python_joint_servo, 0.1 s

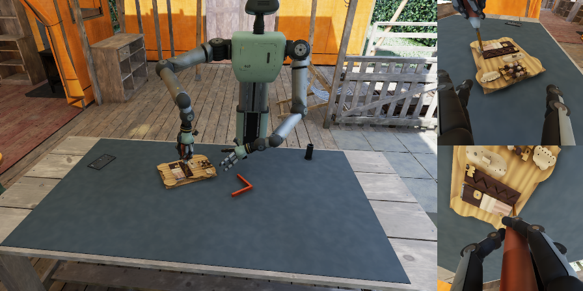R joints 74 57 -95 93 -70 -19 65, 531 -381 160, 13 -11 -99, 49 87 -4, 27, tips 0 -14 144, 23 -5 145, 0 31 146, -23 -1 146. L joints 17 8 -43 71 -52 -4 92, 420 -177 88, 0 -91 -42, -100 0 0, 126, tips 0 76 145, 23 -102 130, 0 -74 147, -23 -102 129. Torso joints 867. Base. Camera 1774 -80 987, -85 -8 -52, -9 100 0
right.servo_j([1.293, 0.987, -1.664, 1.631, -1.215, -0.340, 1.130])
right.gripper.move(0.027)
right.move_thumb(0.000, -0.014, 0.144)
right.move_index(0.023, -0.005, 0.145)
right.move_middle(0.000, 0.031, 0.146)
right.move_ring(-0.023, -0.001, 0.146)
left.servo_j([0.303, 0.142, -0.749, 1.235, -0.903, -0.070, 1.607])
left.gripper.move(0.126)
left.move_thumb(0.000, 0.076, 0.145)
left.move_index(0.023, -0.102, 0.130)
left.move_middle(0.000, -0.074, 0.147)
left.move_ring(-0.023, -0.102, 0.129)
torso.move(0.867)
base.move(0.000, 0.000, 0.000)

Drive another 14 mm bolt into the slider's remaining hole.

right.servo_j([1.283, 0.984, -1.666, 1.623, -1.201, -0.345, 1.123])
right.gripper.move(0.012)
right.move_thumb(0.000, 0.006, 0.133)
right.move_middle(0.000, -0.002, 0.134)
right.move_ring(-0.023, -0.003, 0.145)
left.move_index(0.023, -0.103, 0.128)
